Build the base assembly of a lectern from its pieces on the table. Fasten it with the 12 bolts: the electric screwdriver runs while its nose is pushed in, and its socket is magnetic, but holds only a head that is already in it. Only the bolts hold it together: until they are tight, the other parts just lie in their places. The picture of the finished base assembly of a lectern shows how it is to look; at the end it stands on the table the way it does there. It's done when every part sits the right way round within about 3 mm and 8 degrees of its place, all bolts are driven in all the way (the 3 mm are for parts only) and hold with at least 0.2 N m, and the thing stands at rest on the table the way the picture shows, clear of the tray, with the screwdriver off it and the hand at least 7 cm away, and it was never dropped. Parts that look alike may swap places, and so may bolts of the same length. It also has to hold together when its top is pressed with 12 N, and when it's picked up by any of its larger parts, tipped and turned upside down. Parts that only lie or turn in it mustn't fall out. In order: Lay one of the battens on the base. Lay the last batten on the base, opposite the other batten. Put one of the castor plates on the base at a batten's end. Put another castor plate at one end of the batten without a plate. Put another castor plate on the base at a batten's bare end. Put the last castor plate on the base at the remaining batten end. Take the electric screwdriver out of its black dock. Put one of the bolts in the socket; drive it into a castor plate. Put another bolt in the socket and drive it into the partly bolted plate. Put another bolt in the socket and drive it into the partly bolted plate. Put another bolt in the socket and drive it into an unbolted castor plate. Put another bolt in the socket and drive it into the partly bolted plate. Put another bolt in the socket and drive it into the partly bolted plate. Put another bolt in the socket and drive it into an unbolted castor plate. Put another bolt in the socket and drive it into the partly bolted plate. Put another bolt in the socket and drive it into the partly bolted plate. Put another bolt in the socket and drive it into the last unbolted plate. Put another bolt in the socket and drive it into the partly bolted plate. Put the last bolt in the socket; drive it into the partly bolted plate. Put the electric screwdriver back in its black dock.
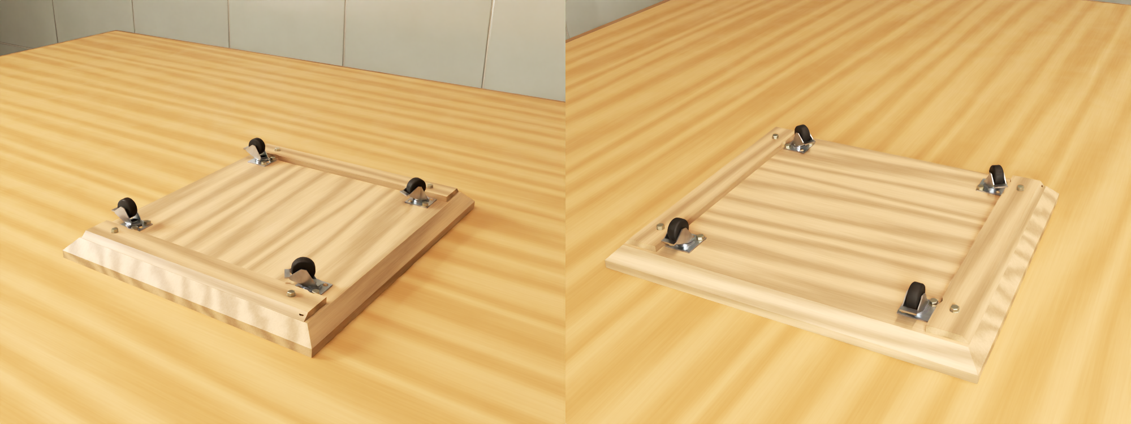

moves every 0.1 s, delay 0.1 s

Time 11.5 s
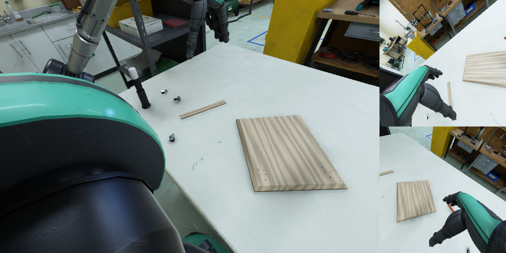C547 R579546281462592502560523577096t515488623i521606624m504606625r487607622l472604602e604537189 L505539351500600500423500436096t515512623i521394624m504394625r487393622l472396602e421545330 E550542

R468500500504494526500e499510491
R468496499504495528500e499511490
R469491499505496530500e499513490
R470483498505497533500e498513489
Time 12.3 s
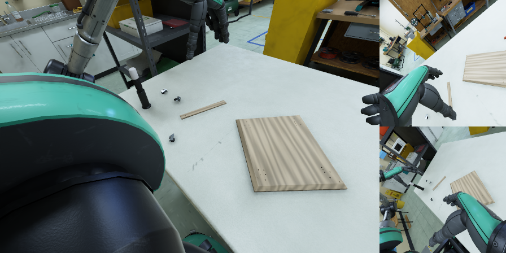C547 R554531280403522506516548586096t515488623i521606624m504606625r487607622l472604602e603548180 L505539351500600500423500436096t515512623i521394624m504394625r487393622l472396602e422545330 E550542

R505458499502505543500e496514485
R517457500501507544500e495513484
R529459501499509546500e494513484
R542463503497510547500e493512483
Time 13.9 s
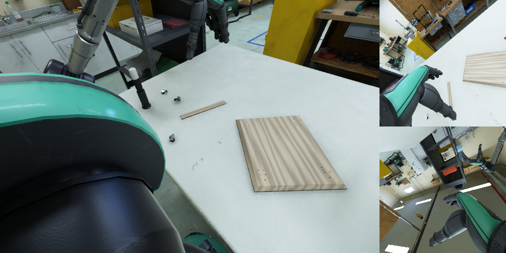C547 R612535288562473574422490562096t515488623i521606624m504606625r487607622l472604602e591563155 L505539351500600500423500436096t515512623i521394624m504394625r487393622l472396602e422545330 E550542

R463546499485484552500e493503490
R456542496483484552500
R449540491480482554500
R455535485475484550500e496499492
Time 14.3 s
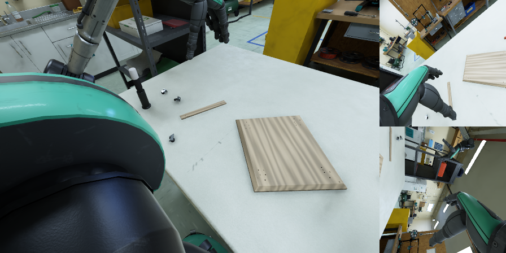C547 R593556286538536585435445553096t515488623i521606624m504606625r487607622l472604602e589564150 L505539351500600500423500436096t515512623i521394624m504394625r487393622l472396602e422545330 E550542

R471525481473488539500e499499496
R491517480474493527500e501498500
R510512480476498516500e503496502
R522507480477502509500e504496503
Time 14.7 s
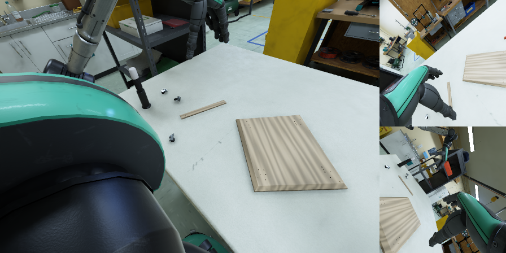C547 R585567277505575566454443568096t515488623i521606624m504606625r487607622l472604602e588563149 L505539351500600500423500436096t515512623i521394624m504394625r487393622l472396602e422545330 E550542

R528505478478506506500e504496504
R532502477479509504500e504496504
R533501476481511503500e504496504
R533499476482512503500e504496503
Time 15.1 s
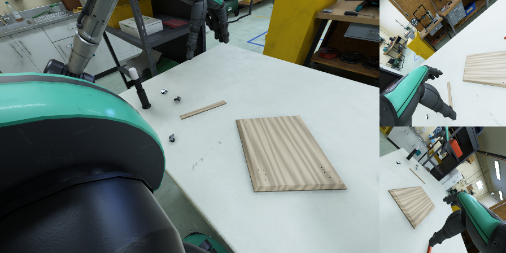C547 R599569266504592539468464588096t515488623i521606624m504606625r487607622l472604602e590562150 L505539351500600500423500436096t515512623i521394624m504394625r487393622l472396602e422545330 E550542

R531497475484513503500e504496503
R528495475486513503500e503496503
R525495476487512503500e503496503
R522494478488512503500e503496503
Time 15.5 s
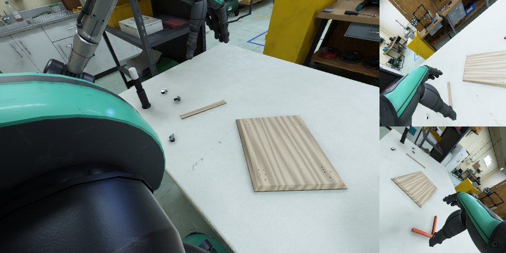C547 R611568255504598518487483598096t515488623i521606624m504606625r487607622l472604602e591560151 L505539351500600500423500436096t515512623i521394624m504394625r487393622l472396602e422545330 E550542

R519495480490511502500e503497503
R515495482492510502500e502498502
R512495484493509502500
R510495487494507501500e502498502
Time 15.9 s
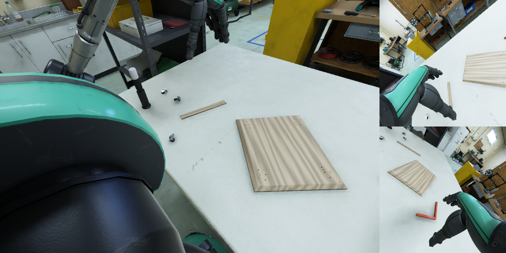C547 R618566246502600505503495600096t515488623i521606624m504606625r487607622l472604602e592559151 L505539351500600500423500436096t515512623i521394624m504394625r487393622l472396602e422545330 E550542

R507496490495505501500
R504498493497504501500
R503499496
hold
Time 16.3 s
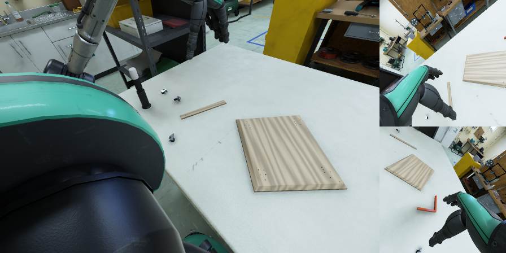C547 R620565242501600500509500600096t515488623i521606624m504606625r487607622l472604602e592558152 L505539351500600500423500436096t515512623i521394624m504394625r487393622l472396602e422545330 E550542

hold
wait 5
Lt503489503i501499500m500508500r500502500
Lt509467504i504496498m501537494r500520501l501509504
Lt515434491i506496498m501563465r501558484l503540506
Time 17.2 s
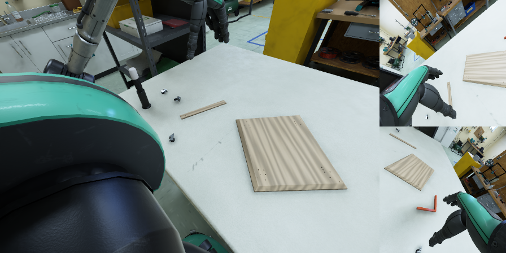C547 R620565242501600500509500600096t515488623i521606624m504606625r487607622l472604602e592558152 L505539351500600500423500436084t518500626i522394624m504407625r487399622l472398603e422545330 E550542

Lt514425473i506496497m501554444r502566453l506565484
Li504496497r503544439l506556453
Li502496497m500504473r501512455l501526448
Lt501492491i501496497l500501468
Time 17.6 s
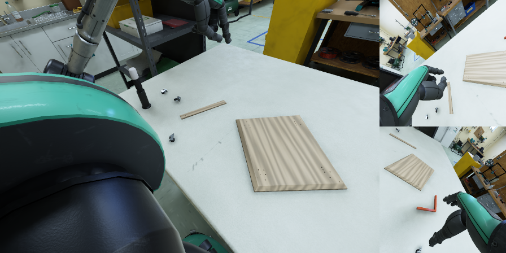C547 R620565243501600500509500600096t515488623i521606624m504606625r487607622l472604602e592558152 L505539351500600500423500436000t532427601i528394624m505460569r490464564l477466565e422545330 E550542

Lt500495494i501496497m500499495l501498492
Lt500495493i501496497r500500498l500500498
Lt500497496i501496497l500500499
Rt502507502i501501500m500496500 Lt500499499i501496497l500499499
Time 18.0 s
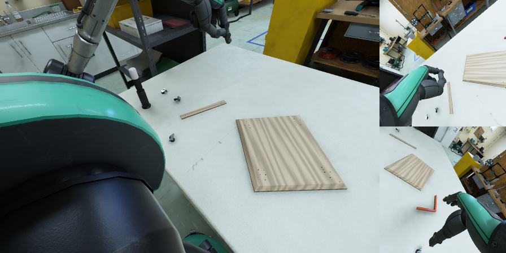C547 R620565243501600500509500600096t515488623i521606624m504606625r487607622l472604602e592558152 L505539351500600500423500436000t532422594i528394624m505460564r490463559l478463555e422545330 E550542

Rt509533504i503503499m500473497r500483502l500495503 Li501496497l501499499
Rt515567492i505503498m501439472r501449490l503468507
Rt513577474i506500499m501442449r502433459l506438490
Rt508555471i505503498m501467447r502452438l507439458
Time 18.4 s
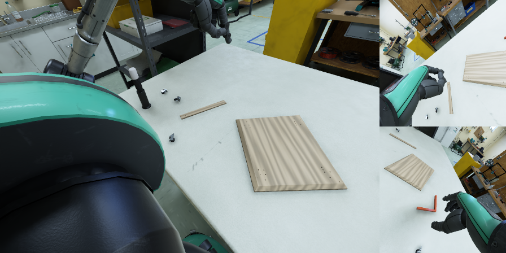C547 R620565242501600500509500600012t529549619i526605624m505548599r489555610l469567609e592558152 L505539351500600500423500436000t532422594i529394624m505460564r490463559l478463554e422545330 E550542

Rt504526480m500492466r502482449l510470446
Rt502508490i501506497r501500476l501495464
Rt501506492i501505497m500500495l499501488
Rt500504495i501504497r500501498l500500498
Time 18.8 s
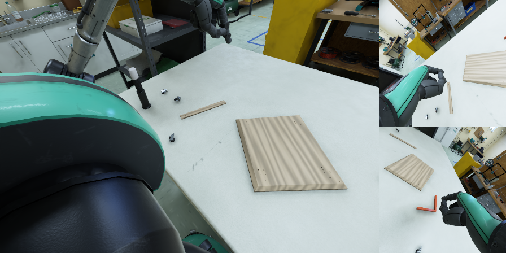C547 R620565242501600500509500600000t533576596i528606624m505540565r490537560l479537557e592558152 L505539351500600500423500436000t532422594i529394624m505460564r490463559l478463554e422545330 E550542

Rt500503497i501504497l499500498
Rt500501500
Rt500500501i500504497
Rt500499500i500504497
B500503500
B499508500
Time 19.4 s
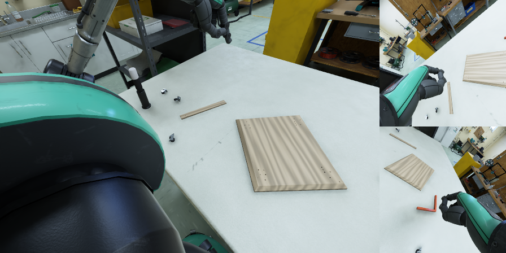C547 R620565243501600500509500600000t532578594i528606624m505541564r490538558l478537555e592558152 L505539351500600500423500436000t532422594i529394624m505460564r490463559l478463554e421545330 E550542

B497516500
B496524500
B495531499
B494536499
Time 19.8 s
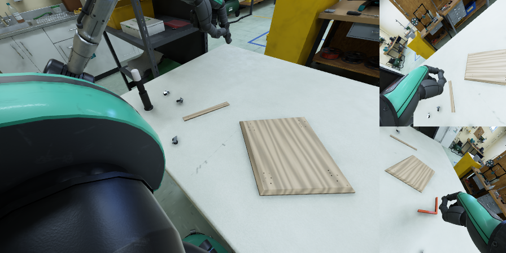C547 R620565243500600500509500600000t532578594i528606624m505541564r490538558l478537555e590558153 L505539351500600500423500436000t532422594i529394624m505460564r490463559l478463554e420545332 E550542

B493542500
B492547500
B492551499
B492553499
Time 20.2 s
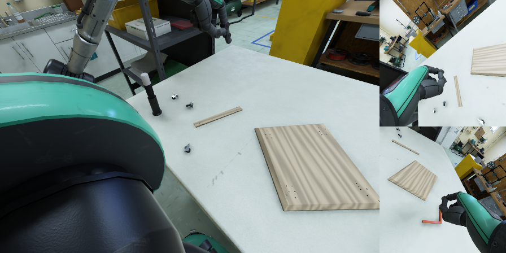C547 R620565243500600500509500600000t532578594i528606624m505541564r490538558l478537555e590558154 L505539351500600500423500436000t532422594i529394624m505460564r490463559l478463554e419545332 E550542

B491554500
B491555500
B491554499
B492552499
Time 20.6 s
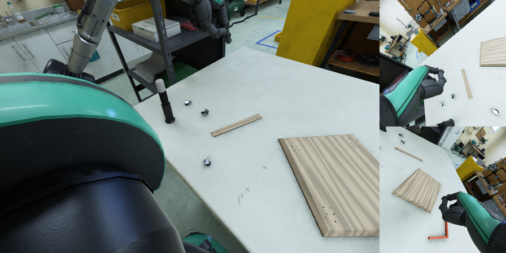C547 R620565243501600500509500600000t532578594i528606624m505541564r490538558l478537555e590558153 L505539351500600500423500436000t532422594i529394624m505460564r490463559l478463554e419545332 E550542

B492548500
B493544500
B494539499
B495533499
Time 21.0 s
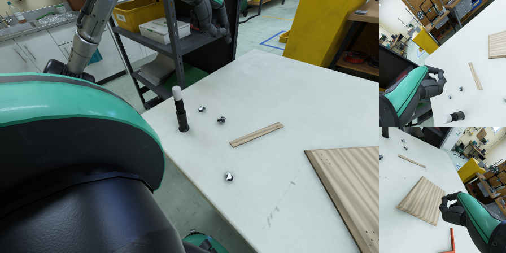C547 R620564242501600500509500600000t532578594i528606624m505541564r490538558l478537555e591558153 L505539351500600500423500436000t532422594i529394624m505460564r490463559l478463554e421545331 E550542

B495526500
R501500498500500501500 B497519500
B498512500
hold
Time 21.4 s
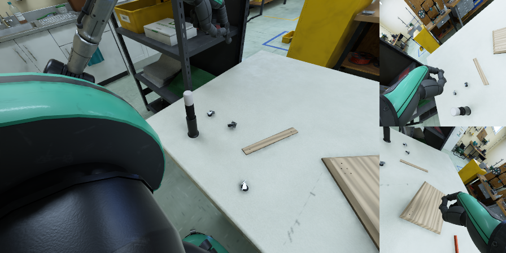C547 R620564242500600499509501600000t532578594i528606624m505541564r490538558l478537555e593558152 L505539351500600500423500436000t532422594i529394624m505460564r490463559l478463554e422545330 E550542

R502501499
hold
hold
hold
